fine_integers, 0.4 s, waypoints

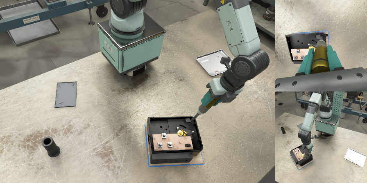R 494 8 228, -16 -4 -99, 42 90 -10, 32. Camera 662 -489 829, -46 40 -80, 57 82 8
49385,816,22847,-6591,-29225,1112,3215

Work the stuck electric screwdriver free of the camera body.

49300,951,22952,-6657,-29327,1485,0
